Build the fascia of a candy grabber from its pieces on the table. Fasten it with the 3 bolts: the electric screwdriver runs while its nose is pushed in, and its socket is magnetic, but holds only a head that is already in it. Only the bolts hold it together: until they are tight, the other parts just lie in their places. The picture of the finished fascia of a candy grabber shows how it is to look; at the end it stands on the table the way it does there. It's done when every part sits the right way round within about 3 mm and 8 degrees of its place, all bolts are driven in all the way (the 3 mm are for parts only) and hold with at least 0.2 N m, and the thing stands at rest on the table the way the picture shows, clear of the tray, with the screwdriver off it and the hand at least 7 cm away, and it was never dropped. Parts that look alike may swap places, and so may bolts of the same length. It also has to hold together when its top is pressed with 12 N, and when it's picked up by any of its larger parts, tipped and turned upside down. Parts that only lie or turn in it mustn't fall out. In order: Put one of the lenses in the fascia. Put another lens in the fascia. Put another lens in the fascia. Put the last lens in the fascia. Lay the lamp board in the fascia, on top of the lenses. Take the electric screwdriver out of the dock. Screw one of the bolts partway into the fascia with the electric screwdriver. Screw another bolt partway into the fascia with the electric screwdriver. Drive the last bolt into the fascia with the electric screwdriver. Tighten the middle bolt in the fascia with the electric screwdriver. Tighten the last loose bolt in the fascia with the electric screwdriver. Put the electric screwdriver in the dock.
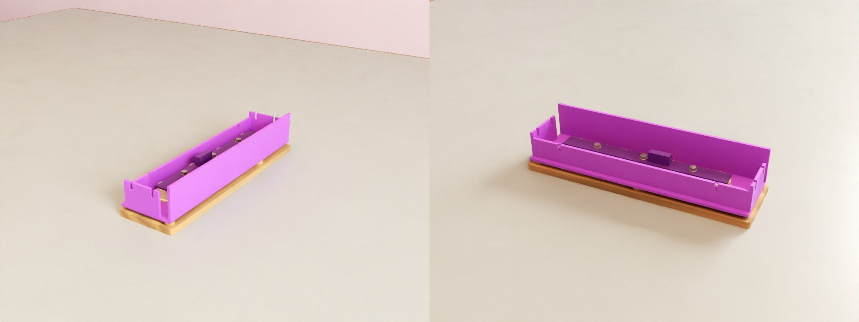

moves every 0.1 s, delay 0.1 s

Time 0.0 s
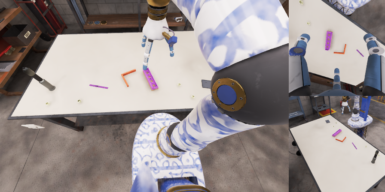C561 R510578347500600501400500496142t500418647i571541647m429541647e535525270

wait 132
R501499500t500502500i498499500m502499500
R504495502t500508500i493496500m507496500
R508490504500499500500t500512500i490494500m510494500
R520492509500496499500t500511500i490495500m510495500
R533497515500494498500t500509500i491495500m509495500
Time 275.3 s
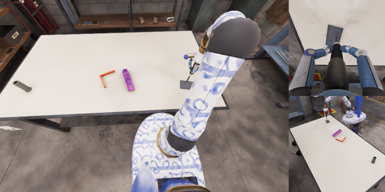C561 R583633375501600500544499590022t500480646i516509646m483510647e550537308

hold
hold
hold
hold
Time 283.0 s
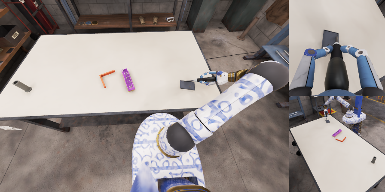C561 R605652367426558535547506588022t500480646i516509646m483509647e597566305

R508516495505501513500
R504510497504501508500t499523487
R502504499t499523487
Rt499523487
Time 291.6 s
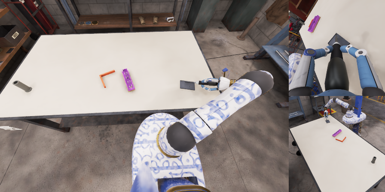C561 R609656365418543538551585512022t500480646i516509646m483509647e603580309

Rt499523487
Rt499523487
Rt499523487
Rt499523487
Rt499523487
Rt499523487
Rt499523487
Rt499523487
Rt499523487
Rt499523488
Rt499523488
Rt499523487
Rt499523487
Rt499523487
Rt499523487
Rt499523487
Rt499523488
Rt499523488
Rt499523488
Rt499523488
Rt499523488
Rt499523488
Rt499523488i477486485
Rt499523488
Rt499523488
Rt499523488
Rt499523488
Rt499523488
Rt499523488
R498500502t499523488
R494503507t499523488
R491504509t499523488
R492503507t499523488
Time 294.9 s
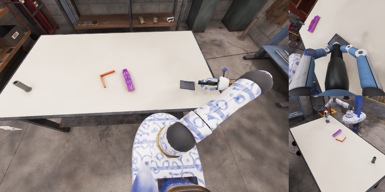C561 R608657366418543538551585512022t500480646i516509646m483509647e603580309

R495502504t499523488
R496501502t499523488
R497501501t499523488
R497500501t499523488
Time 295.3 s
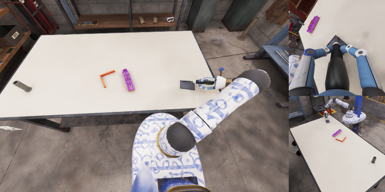C561 R605658368418543538551585512022t500480646i516509646m483509647e602580311

R497500501t499523488m529481478
Rt499523488
R498500501t498523488m528481479
Rt498523488
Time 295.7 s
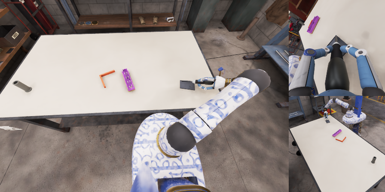C561 R604658368418543538550585512022t500480646i516509646m483509647e602580311

Rt498523488
Rt498523488
Rt498523488
Rt498523488
Rt498523488
Rt498523488
R499500501504498498500t498523488
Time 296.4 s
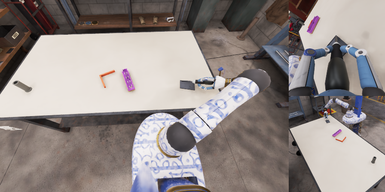C561 R604658368418543538551585512022t500480646i516509646m483509647e601580311

R499500501511495495500t498523488
R499500501515493493500t498523488
R499500501516492492500t498523488
R499500501517492492500t498523488m529481479
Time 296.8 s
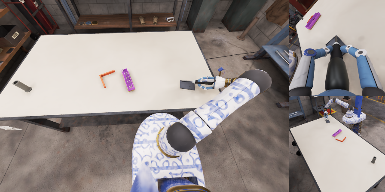C561 R604658368418543538554579529022t500480646i516509646m482509647e602580310

R499500501517492492500t498523488
R499500501516492492500t498523488
R499500501516492492500t498523488
R499500500517493492500t498523488m529481478
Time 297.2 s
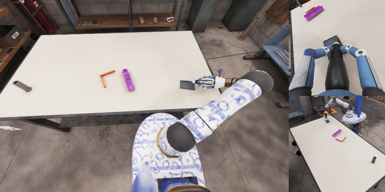C561 R604658368418543538557563553022t500480646i516509646m483509647e603580308

R499500500517493491500t498523488
R499500500516492491500t498523488
R500499501515492492500t498523488
R500500501516492492500t498523488i477486485m530480477
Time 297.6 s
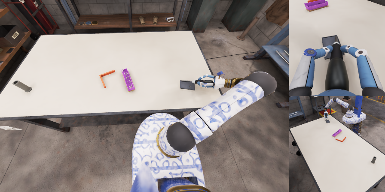C561 R604658368418543539556541573022t500480646i516509646m483509647e604580307

R499500500516492492500t498523488m529481478
R499499500516493492500t498523488
R499499501516493492500t498523488
R499499501512494494500t498523488
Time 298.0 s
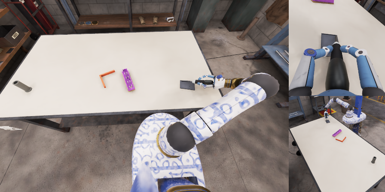C561 R604658369419543540549513586022t500480646i516509646m483509647e605580304

Rt498523488
Rt498523488
Rt498523488
Rt498523488
Rt498523488
Rt498523488
R501498499t498523488
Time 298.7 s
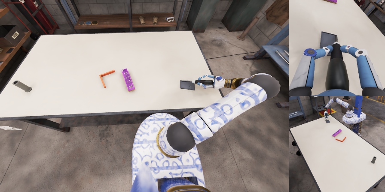C561 R604658369419543539546507588022t500480646i516509646m483509647e606580304

R502497497t498523489i478487486
R505495493t498523488m528481479
R508494490t498523488
R509494488t498523488
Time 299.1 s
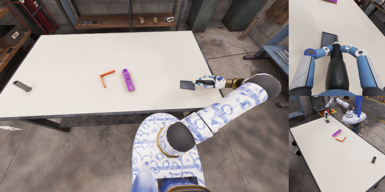C561 R605657367419543539547507588022t500480646i516509646m483509647e606579303

R508495488t498523488
R505497492t498523488
R502498497t498523488
R500499500t498523487
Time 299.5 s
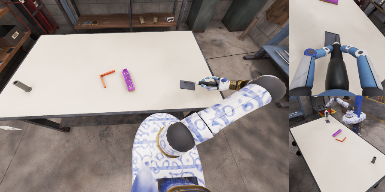C561 R608655363419543540547507588022t500480646i516509646m483509647e607578301

Rt498523487
Rt498523487m528480478
Rt498523488
Rt498522488
Rt498522488
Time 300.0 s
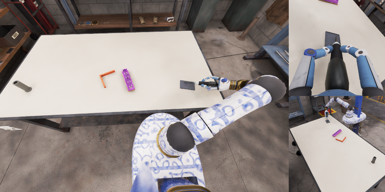C561 R608655363419543540547507588022t500480646i516509646m483509647e607578301

Rt498522488
Rt498522488
Rt498522488
Rt498522488
Rt498522488
Rt498522488
Rt498522488
Rt498522488
Rt498522488
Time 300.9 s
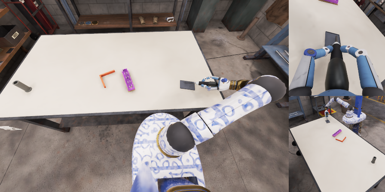C561 R608655363419543540547507588022t500480646i516509646m483509647e607578301

Rt498522488
Rt498522488
Rt498522488
Rt498522488
Rt498522488
Rt498522488m529481478
Rt498522488
Rt498523488
Rt498523488
Rt498523488
Rt498522488
Rt498522488
Rt498523488i479487487
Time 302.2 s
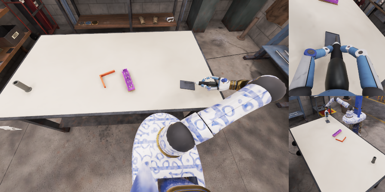C561 R608655363419543540547507588022t500480646i516509646m483509647e607578301

Rt498523488
Rt498523488
Rt498522488
Rt498522488
Rt498523488
Rt498523488
Rt498523488
Rt498522488m528480478
R499497500500500498500t498522488
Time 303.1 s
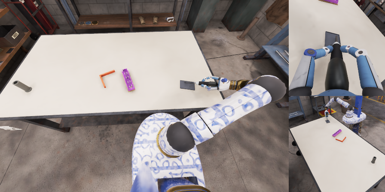C561 R608655363419543540547507588022t500480646i516509646m483509647e607578301

R497488501498500494500t498523488
R494479502495500490500t498523488
R489473503493500486500t498522488
R484472505493500484500t498522488
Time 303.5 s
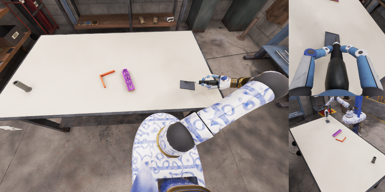C561 R606650363424553537548507588022t500480646i516509646m483509647e600566301

R478472506492500483500t498523488
R475475506492500483500t498523488i479488487
R473476507492500483500t498523488
R473477508492500483500t498522488
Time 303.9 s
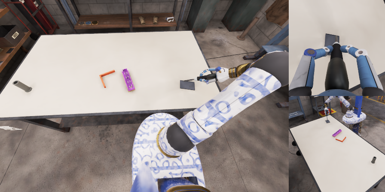C561 R599641365437571532549505587022t500480646i516509646m483509647e586551301

R472479508492500483500t498523488
R470481508492500483500t498523488
R469482508492500483500t498523488
R469484509492500483500t498522488
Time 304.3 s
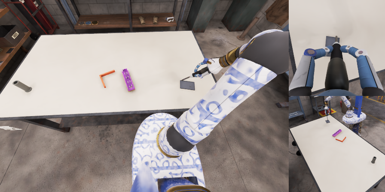C561 R587633369458588523550502586022t500480646i516509646m483509647e568539300

R469485510492500483500t498523488
R467486512492500483500t498523488
R467489511492500483500t498523488
R468490510492500483500t498522488
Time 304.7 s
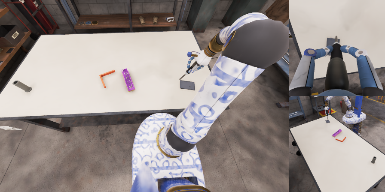C561 R575628373481597512551499586022t500480646i516509646m483509647e553533299

R471488509493500485500t498523488
R471486508495500488500t498523488
R466490505497500494500t498523488
R460495504t498522488
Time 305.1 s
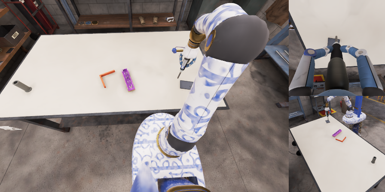C561 R562623376503600502550497586022t500480646i516509646m483509647e544533300

R456498503t498522488m529480478
R455498503t498523488
R453498503t498523488
R454499503t498522488
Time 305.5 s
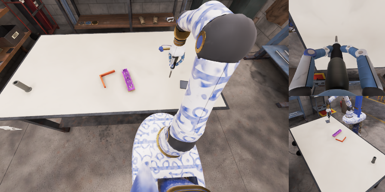C561 R545622378504600501550497586022t500480646i516509646m483509647e539532300

R455500502t498522488
R454500501t498523488
R454500501t498523488m529480477
R454499502t498523488
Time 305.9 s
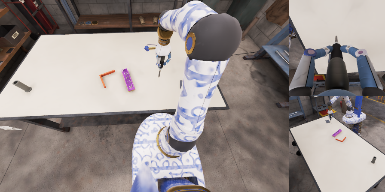C561 R522622379504600501550497586022t500480646i516509646m483509647e532533303

R454499503t498522488m529480478
R454498504t498522488
R455498504t498523488
R455498504t498523488m529480477
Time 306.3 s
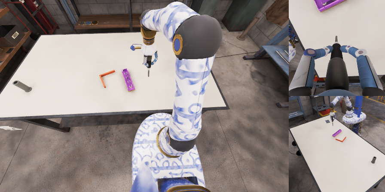C561 R503622381504600501550497586022t500480646i516509646m483509647e526536307

R455499504t498523488
R456499503t498522488
R456499503t498522488
R457501503t498523488m528480478
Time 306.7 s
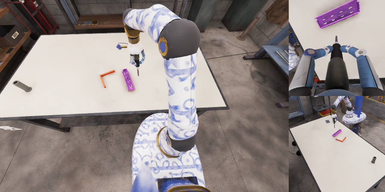C561 R484622382504600501550497586022t500480646i516509646m483509647e518541312

R462506503t498523488
R470510502t498523488
R482514500t498522488
R492515499t498523488
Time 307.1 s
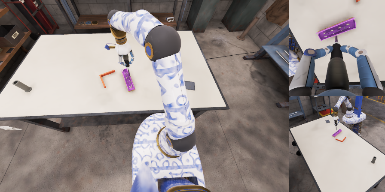C561 R469625384504600501550497586022t500480646i517509646m483509647e511547317

Rt498523488m529480477
R500501500t498523488
Rt498523488m528480478
Rt498523488i479489488
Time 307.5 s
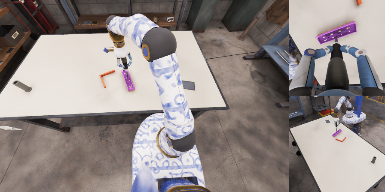C561 R468629383504600501550497586022t500480646i517509646m483509647e510547317

Rt498523488
Rt498523488
Rt498523488
Rt498523488
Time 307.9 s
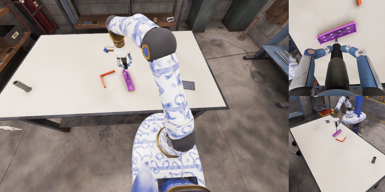C561 R468629384504600501550497586022t500480646i516509646m483509647e510547317

Rt498523488
Rt498523488
Rt498523488
Rt498523488
Rt498523488
Rt498523488
Rt498523488
Rt498523488
Rt498523488
Rt498523488
Rt498523488
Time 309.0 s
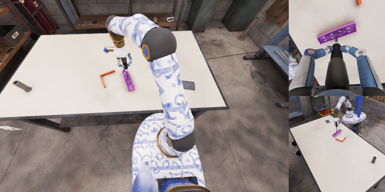C561 R468629384504600501550497586022t500480646i516509646m483509647e510547317

Rt498523488
Rt498523488
Rt498523488
Rt498523488
Rt498523488
Rt498523488
Rt498523488
Rt498523488
Rt498523488m528479478
Rt498523488
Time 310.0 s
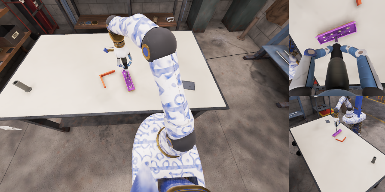C561 R468629384504600501550497586022t500480646i516509646m483509647e510547317

Rt498523488
Rt498523488i479489487m528480478
Rt498523488
Rt498523488
Rt498523488
Rt498523488
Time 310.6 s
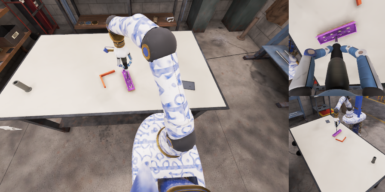C561 R468629384504600501550497586022t500480646i516509646m483509647e510547317

Rt498523488
Rt498523488
Rt498523488
Rt498523488
Rt498523488
Rt498523488
Rt498523488
Rt498523488
Rt498523488
Rt498523488
Rt498523488
Rt498523488
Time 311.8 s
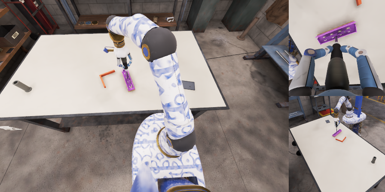C561 R468629384504600501550497586022t500480646i516509646m483509647e510547317

Rt498523488
Rt498523488
Rt498523488
Rt498523488
Rt498523488
Rt498523488
Rt498523488
Rt498523488
Rt498523488
Rt498523488
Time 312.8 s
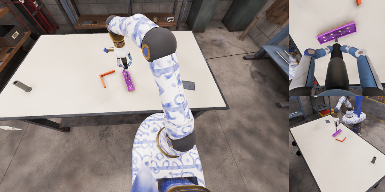C561 R468629384504600501550497586022t500480646i516509646m483509647e510547317

Rt498523488
Rt498523488
Rt498523488
Rt498523488
Rt498523488
Rt498523488
Rt498523488i479488487
Rt498523488
Rt498523488
R500500499t498523488
R499502499t498523488
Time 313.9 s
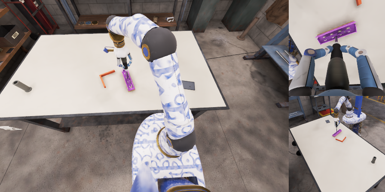C561 R468629384504600501550497586022t500480646i516509646m483509647e510547317

R498503499t498523488
R498503499t498523488
R500502499t498523488
R501501499t498523488
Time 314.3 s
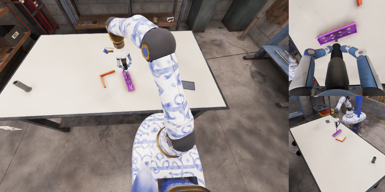C561 R467630383504600501550497586022t500480646i516509646m483509647e510547317

Rt498523488
R500500499t498523488
Rt498523488
R500500500t498523488
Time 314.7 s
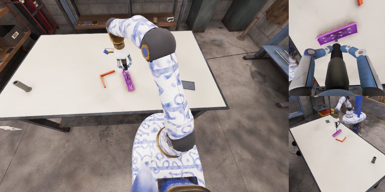C561 R468631383504600501550497586022t500480646i516509646m483509647e510547317

R500500500t498523488
Rt498523488
R500500499t498523488
Rt498523488
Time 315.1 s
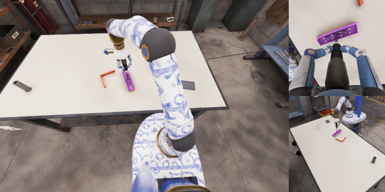C561 R467631383504600501550497586022t500480646i516509646m483509647e510548317

R500500500t498523488
R500500500t498523488
R500499500t498522488
Rt498522488
Rt498523488
Rt498523488
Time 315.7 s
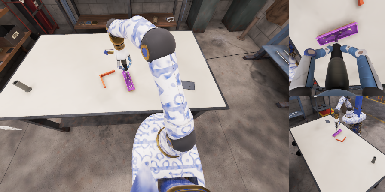C561 R467632383504600501550497586022t500480646i516509646m483509647e510548317

Rt498523488
Rt498522488
Rt498522488
Rt498523488
Rt498523488
Rt498523488
Rt498522488
Rt498522488
Rt498523488
Rt498523488
Rt498523488
Rt498522488
Rt498522488
Rt498523488
Rt498523488
Rt498523488
Rt498522488
Rt498522488
Rt498523488
Rt498523488
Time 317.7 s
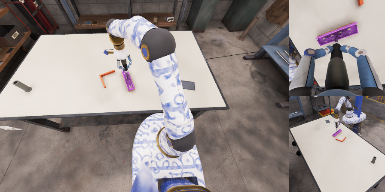C561 R467632383504600501550497586022t500480646i516509646m483509647e510548317

R500499501t498523488
Rt498522488i478489487
Rt498522488
R500499500t498523488
R500499499t498523488
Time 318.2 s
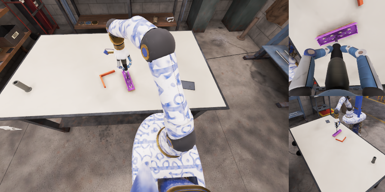C561 R467632383504600501550497586022t500480646i516509646m483509647e510548318

R500500498t498523488
Rt498523488
R501499500t498523488
R502499501t498523488
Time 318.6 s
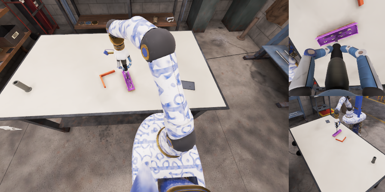C561 R467632383504600502550497586022t500480646i516509646m483509647e510548317

Rt498523488
R500500500t498523488
R499500500t498523488
Rt498523488
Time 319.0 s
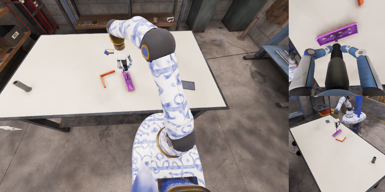C561 R468632383504600501550497586022t500480646i516509646m483509647e510548318

Rt498523488
R500500499t498523488i479488487
Rt498523488
R501499499t498523488
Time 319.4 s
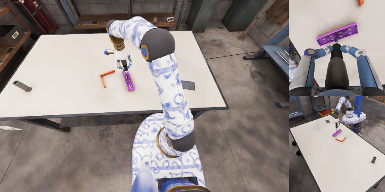C561 R467633383504600501550497586022t500480646i516509646m483509647e510548318

R501499499t498523488
Rt498523488
R501500500t498523488
R501500501t498523488
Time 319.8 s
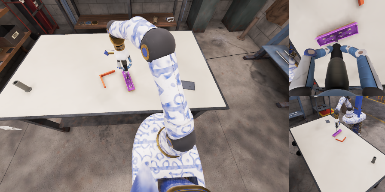C561 R468633383504600502550497586022t500480646i516509646m483509647e510548318

Rt498522488
R499500500t498522489
Rt498522489
R499499499t498523488
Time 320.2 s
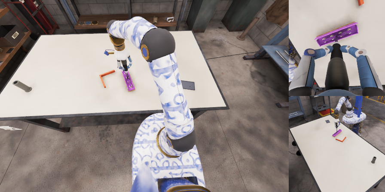C561 R467633383503600502550497586022t500480646i516509646m483509647e510548318

Rt498523488
R500499499t498523488
R501499499t498523488
Rt498523488
